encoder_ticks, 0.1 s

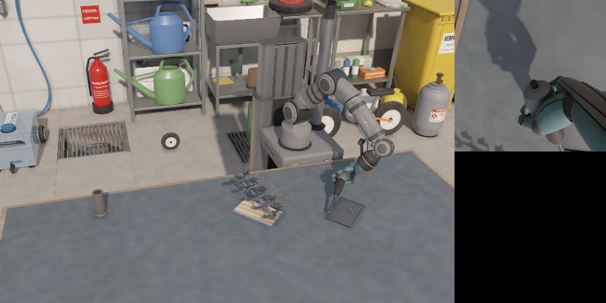R joints -15 35 6 93 -32 82 -41, 410 8 833, -29 -93 -24, 1 24 -97, 0, tips 13 32 103, 17 44 103, 3 41 103. Torso joints 429. Base. Camera 1722 -810 1843, -82 25 -52, 28 96 1
1873,2446,2116,3110,1687,2986,1585,0,13,32,103,17,44,103,3,41,103,429,0,0,2048

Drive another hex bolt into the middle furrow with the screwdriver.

1873,2443,2116,3113,1687,2984,1586,0,14,37,102,17,40,102,4,40,102,429,0,0,2048
